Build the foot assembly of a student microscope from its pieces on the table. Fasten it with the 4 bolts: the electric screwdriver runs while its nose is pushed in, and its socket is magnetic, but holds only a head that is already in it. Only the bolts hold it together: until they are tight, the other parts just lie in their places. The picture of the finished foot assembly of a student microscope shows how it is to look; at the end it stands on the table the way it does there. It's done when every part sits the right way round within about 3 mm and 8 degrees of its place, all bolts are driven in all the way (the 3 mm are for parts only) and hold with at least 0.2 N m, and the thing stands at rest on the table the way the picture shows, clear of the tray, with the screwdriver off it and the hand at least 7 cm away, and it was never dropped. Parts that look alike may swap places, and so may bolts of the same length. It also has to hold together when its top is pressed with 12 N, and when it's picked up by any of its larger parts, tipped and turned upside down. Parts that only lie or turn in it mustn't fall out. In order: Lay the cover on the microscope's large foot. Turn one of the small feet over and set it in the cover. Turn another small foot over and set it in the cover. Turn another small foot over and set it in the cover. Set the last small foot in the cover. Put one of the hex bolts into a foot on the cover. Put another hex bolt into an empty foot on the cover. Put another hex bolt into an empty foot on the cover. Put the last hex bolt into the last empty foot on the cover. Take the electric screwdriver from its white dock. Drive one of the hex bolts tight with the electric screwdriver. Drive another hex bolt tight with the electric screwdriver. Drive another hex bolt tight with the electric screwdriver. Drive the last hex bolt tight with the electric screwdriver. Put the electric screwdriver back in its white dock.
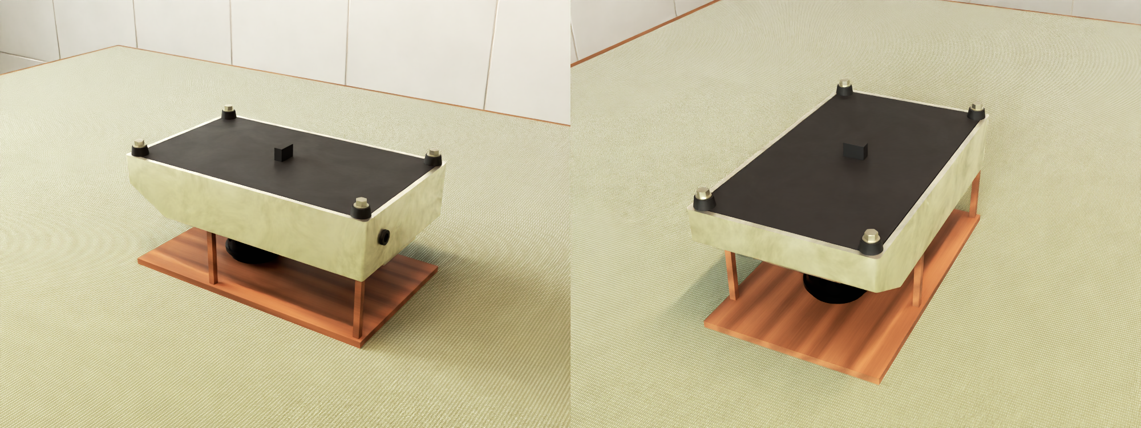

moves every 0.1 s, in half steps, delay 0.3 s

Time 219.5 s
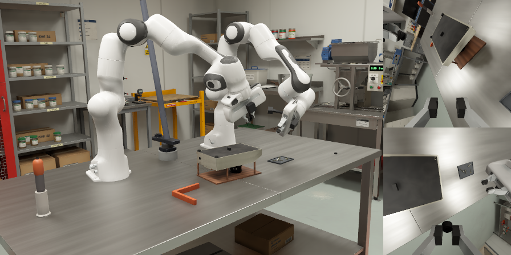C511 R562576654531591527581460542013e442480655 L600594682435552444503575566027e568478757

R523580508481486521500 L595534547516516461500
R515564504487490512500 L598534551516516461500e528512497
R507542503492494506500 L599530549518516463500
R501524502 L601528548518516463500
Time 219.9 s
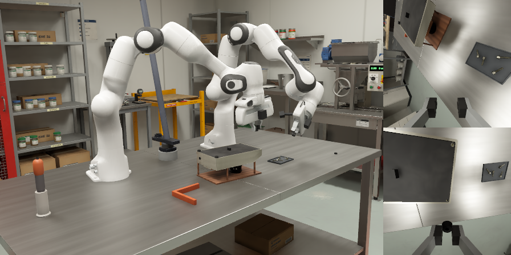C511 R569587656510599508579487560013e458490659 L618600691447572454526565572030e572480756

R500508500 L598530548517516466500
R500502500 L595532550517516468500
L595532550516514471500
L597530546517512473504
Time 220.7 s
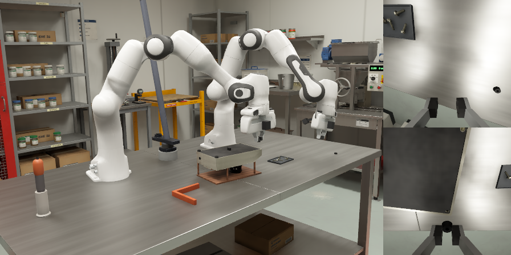C511 R571600656501600500576500565013e465496660 L661614714483598486566522571027e585488752

L556540526509508489500
L538538519506504491500
L520530508503502493500
L508522504
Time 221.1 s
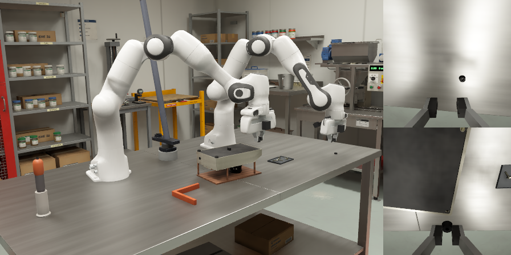C511 R571600657501600500576500565013e465496660 L677620723495600496574507567028e594496749

L502510499
hold
hold
hold
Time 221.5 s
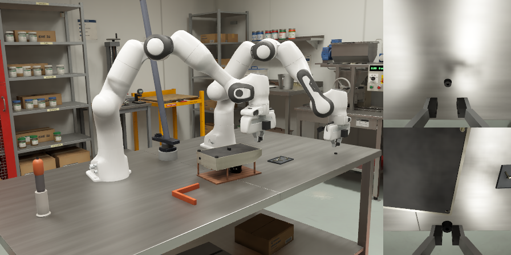C511 R571600657501600500576500565013e465496660 L684627727500600500576500565028e598501747

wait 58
R500504500
R502510499
R502520499
R502526499
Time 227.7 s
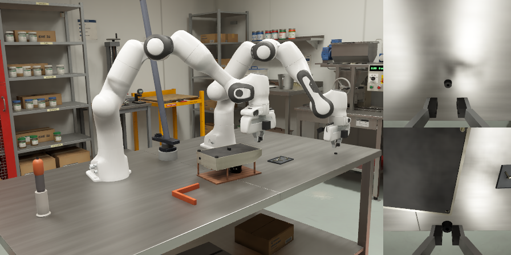C511 R571600657501600500576500565013e465496660 L684628727500600500576500565028e598501747

R502526499
R500524497
R500516497
R499512498
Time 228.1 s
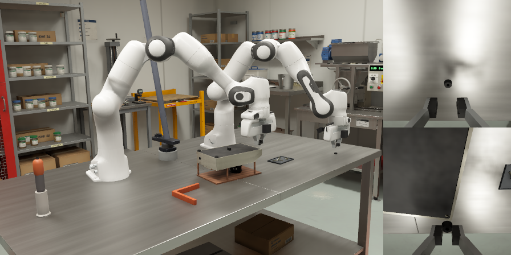C511 R572604656500600500576500565013e466498660 L684628727500600500576500565028e598501747

R500508500
hold
R500502500
R500500500500500500514
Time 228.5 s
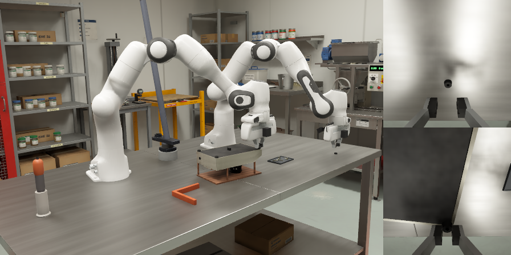C511 R572607656501600500576500565013e468499660 L684628727500600500576500565028e598501747

R500500500500500500510
hold
hold
hold
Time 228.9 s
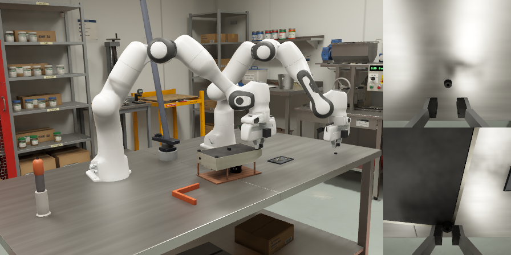C511 R572608656501600500576500565017e468499660 L684628727500600500576500565028e598501747

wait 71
L500504500
L499510498
L498520501
L498524501
L501526502
L501526502
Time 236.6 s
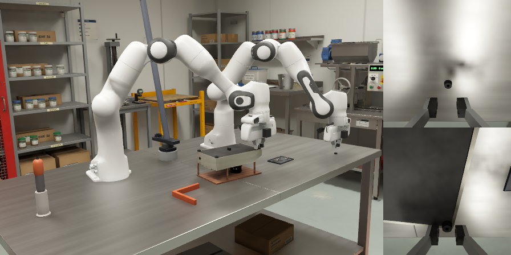C511 R572608656501600500576500565023e468499660 L684629726500600500576500565028e599501747

L500522503
L500516500
L502510499
L500508500
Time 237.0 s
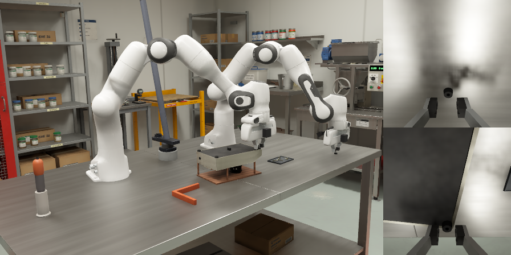C511 R572608656501600500576500565023e468499660 L684633727500600500576500565028e601505746

L502504499
hold
hold
L500498500500500500472
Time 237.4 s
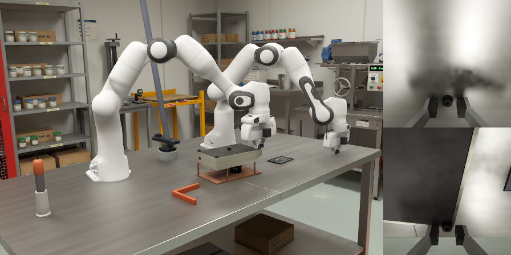C511 R572608656501600500576500565023e468499660 L684637727500600500576500565028e602506746

hold
hold
hold
hold
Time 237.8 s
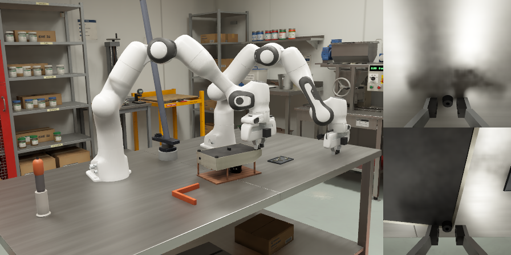C511 R572608656501600500576500565023e468499660 L684637727500600500576500565028e602507746

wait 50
R500496500 L500496500
R500490500 L500490500
R501478502 L501478502
R498470501 L500468500
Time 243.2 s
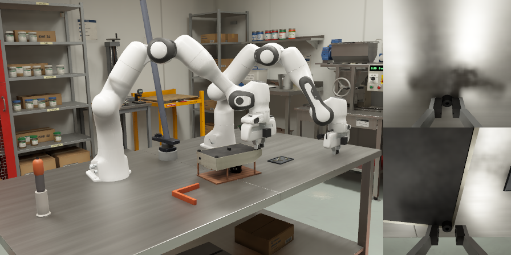C511 R572608656501600500576500565023e468499660 L684637727500600500576500565014e602506746

R494462499 L494460499
R485460493 L484460494
R467464484 L465462488
R447472474 L444466481
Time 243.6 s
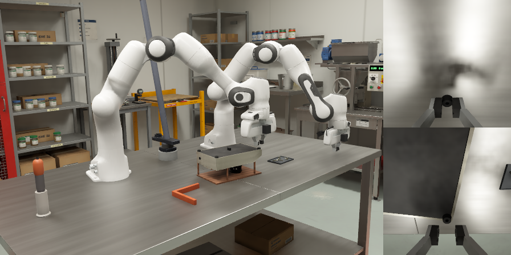C511 R571603656501600500576499565023e466498660 L684632727500600500576500565014e601504747

R427480466 L423470471
R413486461 L406476469
R404488458500502500500 L398476467
R400490453 L396476468
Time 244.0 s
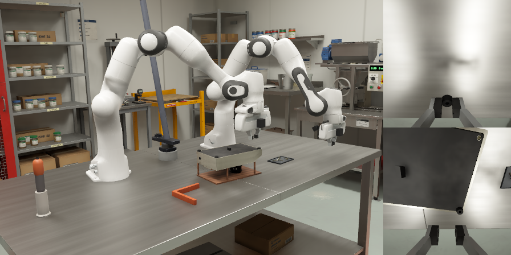C511 R563596652501600500576499565023e459491659 L676624724501600500576500565014e594496748

R397490453 L398476467
R399490454500502503504 L397478470
R401488455 L399476472
R405486450501504502500 L396474471
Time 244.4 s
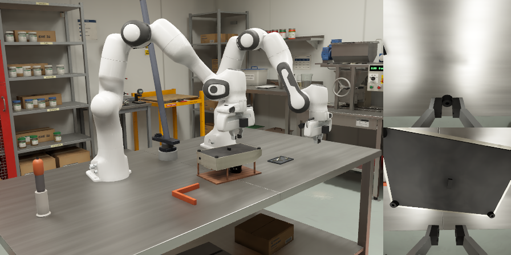C511 R543594643502600500576499564023e445481656 L654619717501600500576500565014e581487749

R404486445501506502500 L395474467
R405488443500508503500 L396476464
R407490439500512503500 L397476463
R413488437501514502500 L399474462
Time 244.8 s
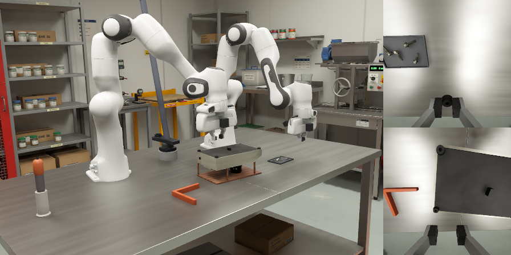C511 R522591632502600500578499563027e428475654 L632614710501600500576500565014e569480754

R415488436501514502505 L400474461
R415488436500512503500e430500496 L399474462
R412486435498514501500 L397476463
R410486436500514500500 L397476466
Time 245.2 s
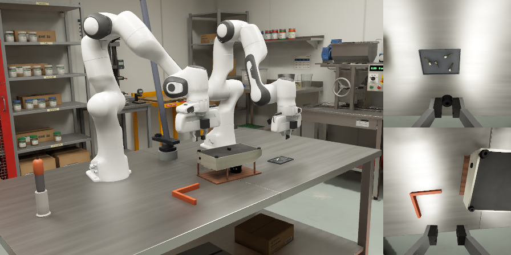C511 R503589619501600500583499556027e412473653 L611609702501600500576500566014e558475760

R409486438498514501500 L396476468
R405488440500512503503 L398474467
R405490443500512503500 L396476471
R405490443500512500500 L397476473
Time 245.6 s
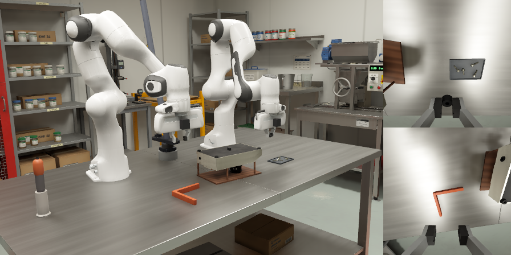C511 R484586606502600500588499548032e397473653 L589604694501600500576500566014e549473767

R404490445498512501500 L401480472
R403488447500512503503 L410488474
R402490449500512503500e465514530 L430500478
R403490447498512501500 L452508485
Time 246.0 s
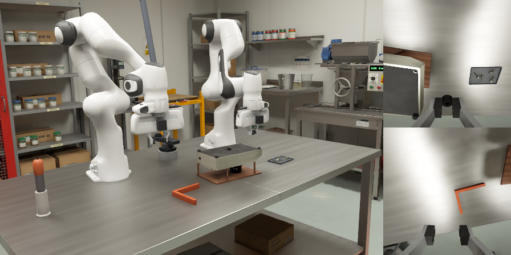C511 R464584594502600500591498541035e385475659 L567599688501600500576500566014e542472773

R403490447498512501500 L476512490
R402488445500512503504 L491512494
R401488448500512503500
R402488449498512501500
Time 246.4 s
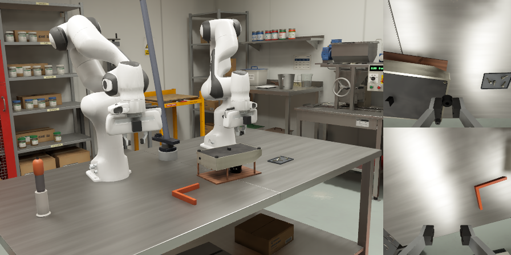C511 R444582583501600500594499533038e377478665 L554599685500600500576500565014e540472773

R401488455498514501500e494504512
R399488459500516503505
R397486466500516503500
R391484472500518503500
